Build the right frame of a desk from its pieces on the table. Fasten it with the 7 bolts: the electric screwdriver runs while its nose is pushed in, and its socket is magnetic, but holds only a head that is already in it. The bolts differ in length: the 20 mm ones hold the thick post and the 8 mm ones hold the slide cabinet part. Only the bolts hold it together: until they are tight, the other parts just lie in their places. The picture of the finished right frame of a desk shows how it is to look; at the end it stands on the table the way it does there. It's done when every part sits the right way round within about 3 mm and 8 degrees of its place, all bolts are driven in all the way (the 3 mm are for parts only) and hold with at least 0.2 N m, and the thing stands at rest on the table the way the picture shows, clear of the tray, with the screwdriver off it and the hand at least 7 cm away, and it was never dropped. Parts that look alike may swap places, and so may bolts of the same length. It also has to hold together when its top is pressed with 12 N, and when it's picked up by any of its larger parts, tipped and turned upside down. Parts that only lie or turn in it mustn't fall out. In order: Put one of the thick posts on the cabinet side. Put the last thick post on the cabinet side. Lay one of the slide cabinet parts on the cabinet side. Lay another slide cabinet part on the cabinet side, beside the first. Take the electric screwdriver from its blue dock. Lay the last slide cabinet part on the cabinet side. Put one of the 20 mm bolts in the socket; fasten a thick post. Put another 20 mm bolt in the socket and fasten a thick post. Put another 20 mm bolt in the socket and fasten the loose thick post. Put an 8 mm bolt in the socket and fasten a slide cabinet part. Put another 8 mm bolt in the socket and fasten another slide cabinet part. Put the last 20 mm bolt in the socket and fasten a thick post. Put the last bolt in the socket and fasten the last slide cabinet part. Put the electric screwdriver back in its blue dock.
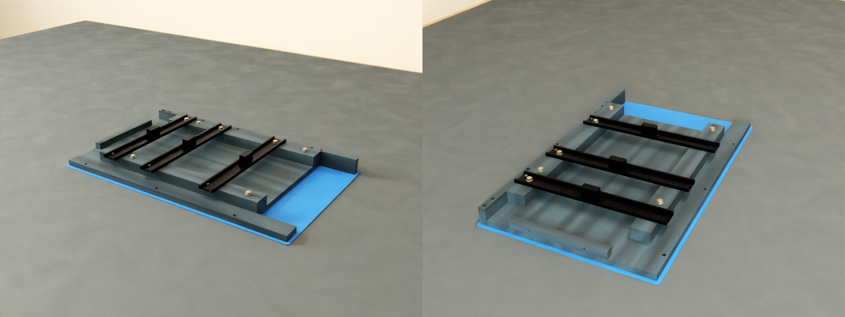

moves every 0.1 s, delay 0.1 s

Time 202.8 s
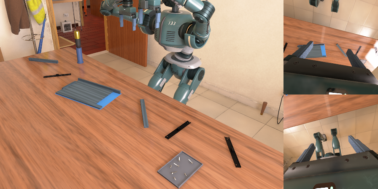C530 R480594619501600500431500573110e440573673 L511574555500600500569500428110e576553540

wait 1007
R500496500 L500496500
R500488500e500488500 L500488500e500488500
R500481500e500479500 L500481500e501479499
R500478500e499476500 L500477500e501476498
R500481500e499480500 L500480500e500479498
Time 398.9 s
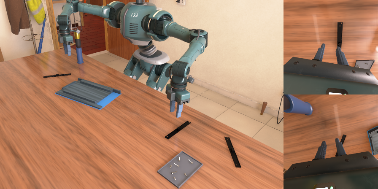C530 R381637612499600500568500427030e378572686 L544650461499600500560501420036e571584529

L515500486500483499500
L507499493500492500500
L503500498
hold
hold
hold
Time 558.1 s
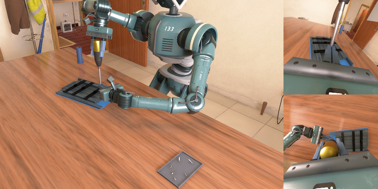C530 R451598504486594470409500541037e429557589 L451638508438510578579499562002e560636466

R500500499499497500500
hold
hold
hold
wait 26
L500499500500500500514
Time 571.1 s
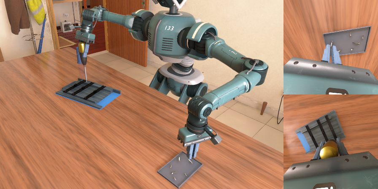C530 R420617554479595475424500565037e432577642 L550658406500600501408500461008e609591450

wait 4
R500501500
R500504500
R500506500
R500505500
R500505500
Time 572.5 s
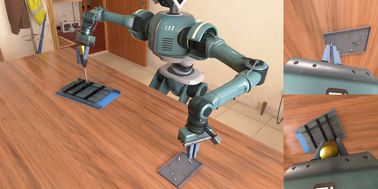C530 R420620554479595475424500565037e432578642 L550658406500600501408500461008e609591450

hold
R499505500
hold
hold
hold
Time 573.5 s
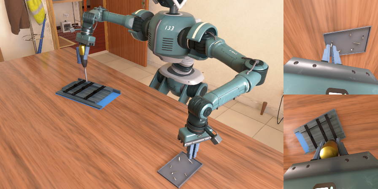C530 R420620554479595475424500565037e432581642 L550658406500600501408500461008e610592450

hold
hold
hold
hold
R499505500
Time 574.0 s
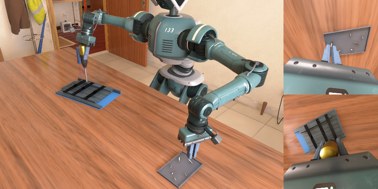C530 R420621554479595475424500565037e432583642 L550658406500600501408500461008e610593450

hold
R499506500
hold
hold
hold
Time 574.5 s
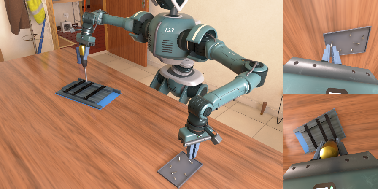C530 R420621554479595475424500565037e432583642 L551658406500600501408500461008e610593450

hold
hold
hold
hold
hold
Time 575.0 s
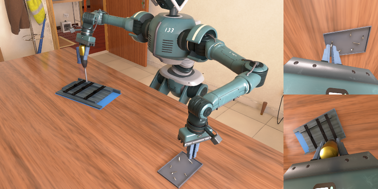C530 R420621554479595475424500565037e432583642 L550658406500600501408500461008e610593450

R500506500
hold
hold
hold
hold
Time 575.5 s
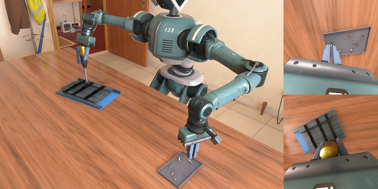C530 R420621554479595475424500565037e432583642 L550658406500600501408500461008e610593450

hold
hold
hold
hold
R499506500
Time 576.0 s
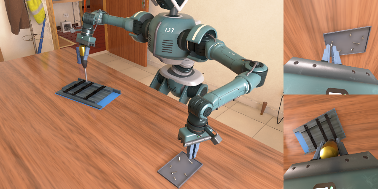C530 R420621554479594475424500565037e432583642 L550658406500600501408500461008e610593450

hold
hold
hold
hold
hold
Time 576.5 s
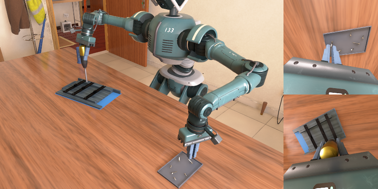C530 R420622554479595475424500565037e432583642 L551658406500600501408500461008e610593450

hold
hold
hold
hold
R499506499
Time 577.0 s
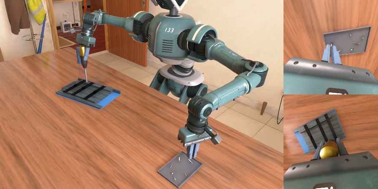C530 R420622554479595475424500565037e432583642 L551658406500600501408500461008e610593450

hold
hold
hold
hold
hold
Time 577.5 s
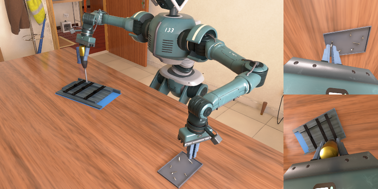C530 R420622554479595475424500565037e432583642 L551658406500600501408500461008e610593450

R499505500
L499503500
L499506500
L498509499499499499500
L498510499
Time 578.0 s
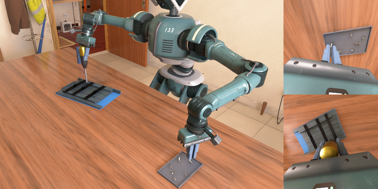C530 R420622554479595475424500565037e432583642 L550660406500600500408500461008e609594450

L499510499500499500500
L500508499
L499506499
L499504499
hold
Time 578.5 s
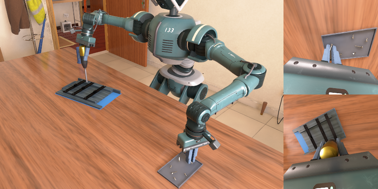C530 R420622554479595475424500565037e432583642 L550664406500600500409500460007e608595450

hold
R499506499 L500503499500500500493
hold
hold
hold
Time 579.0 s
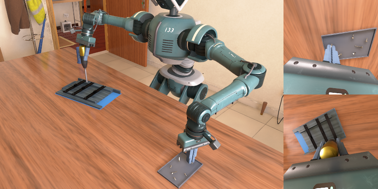C530 R420622554479595475424500565037e432583642 L550664406500600500409500460002e608595450

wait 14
R499505499 L499502499
R500502499 L499500499
R500499499 L499494499
R499495500 L499483500
R499493500 L499476501
R499492500 L500476501
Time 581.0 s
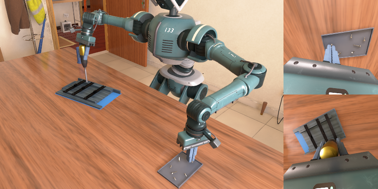C530 R420621554479595475424501565037e432583641 L550659406500600500408500460002e609593450

R500492500 L501482500
L501492501
hold
hold
hold
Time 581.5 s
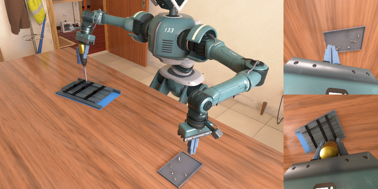C530 R420619554479594475424500565037e432582641 L550653406500600500408500460002e610592450

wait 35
R500499500
hold
hold
hold
hold
L499500500500501500500
R501496499500501500500 L495500504501504501500
R502491498500503500500 L489500510503508503500
R503485496500505500500 L481499518505514506500
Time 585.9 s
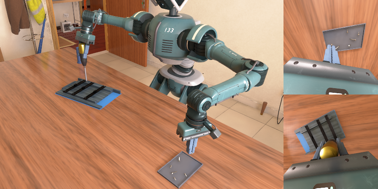C530 R420617553478594475425500566037e431582640 L547653408498600502406499466002e609592450

R504479494500507500500 L474497525507521508500
R505472494500509500500 L469497531508526511500
R505467493500510500500 L465498535508529514500
R507468490500511500500 L463498538508529516500
R509471485500512500500 L461497540507529517500
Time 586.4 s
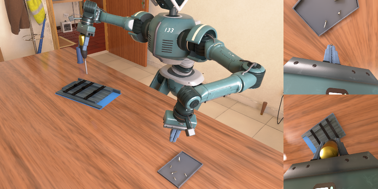C530 R423602549474594479438500579037e428576631 L530652426482596521403479512002e606595449

R512478480500513500500e495480469 L462497540505529518500e490504497
R514484476500514500500 L464497538504528520500
R517490472500514499500 L463495537503527521500
R520493468500514499500e500480459 L462494537502527522500
R521496468500514500500e506472461 L462493537501526524500
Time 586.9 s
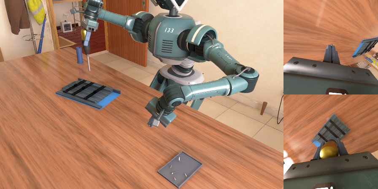C530 R431595535471595488461500592037e425565610 L508649447465583543437445555002e599599447

R522496469500515500500e510469463 L464493536501524525500
R522496469500515500500 L465493536500522526500
R521496469499514500500e515478462 L465493538498521527500
R521497471499514501500e518477465 L463495539497520528500
R521497473500514501500 L461495538497519529500
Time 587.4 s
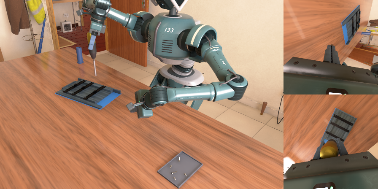C530 R442593518468595496488500599037e433551589 L488646469451563560498430571002e590608447

R517498476500511501500 L461495537496518530500
R511498481499509500500 L462494537495516530500
R508497487499506500500e511492485 L464492539495514531500
R506498491500504500500 L465492539494512532500
R503498495e506494496 L465493536493510533500
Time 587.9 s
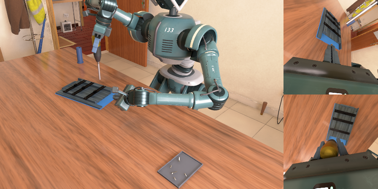C530 R448593508467594501504500600037e439547577 L467641491441536573556453568002e575623453

L466494533493509532500
L469494532494507530500
L473494530495505526500
L480496521496502519500
L487498512497501512500
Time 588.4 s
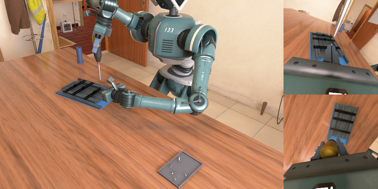C530 R448593507467594501505500600037e440547577 L451638507438512578578495563002e561637465

L495500504499501505500
hold
L500500500500500500500
hold
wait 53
R500503500
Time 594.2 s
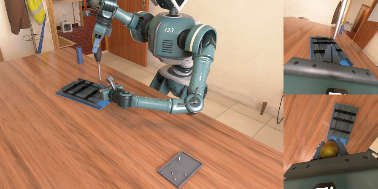C530 R448593507467594501505500600037e440547577 L450638508438510578578499562002e560638466

R498509499
R498510499
R500508500
R501505500
R501503500
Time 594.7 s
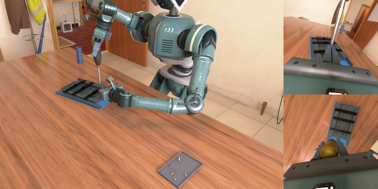C530 R448597507467594501505500600037e438549576 L450638508438510578578499562002e560638466

R501501499 L500499500
R501501498
hold
R501500500
R501500502
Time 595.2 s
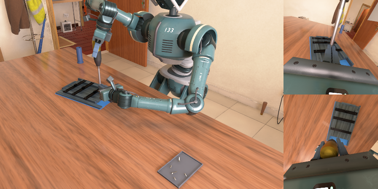C530 R448598507467594502505500600037e439549576 L450638508438510578578499562002e560638466

R499500503
hold
R499500500
R500501498500494501500
R501501498500486501500
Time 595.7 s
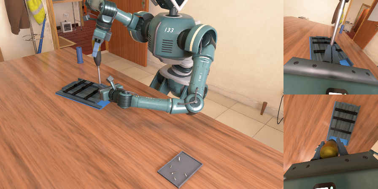C530 R448597507467594500501500600037e438549577 L450638508438510578578499562002e560638466

R501501497500477500500
R502501497500469500500
R502501497500466500500
R502501497500466500500
R502501497500466500500e491509514
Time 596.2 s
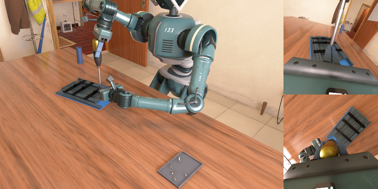C530 R449598505471594482449500586037e433553583 L450638508438510578578499562001e560638466

R503501497500465500500
R503500498500467500500
R503501499500468500500
R503501499501471500500
R502502499501476500500
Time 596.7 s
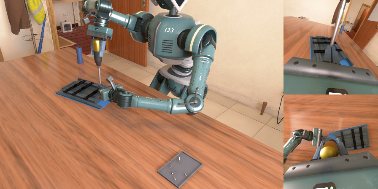C530 R451598504487594469408500540037e429559589 L450638508438510578578499562002e560638466

R501502499500488500500
R500502500500500499500
R500501500500506500500
R500501500500509500500e502494499
R499502500500509500500
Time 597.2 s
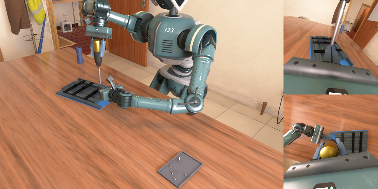C530 R451598504488594469407500536037e429559590 L450638508438510578578499562002e560638466

R499502500500508500500
R499501500500503500500
R500501500500498500500
hold
hold
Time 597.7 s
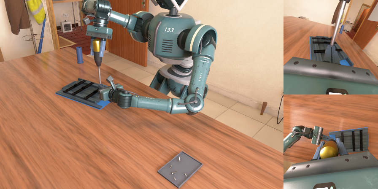C530 R451598504487594469408500539037e429559590 L450638508438510578578499562001e560638466

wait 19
R500500499
R500498499
R500496500500502499500
R500495500500505499500
R499494500501513499500
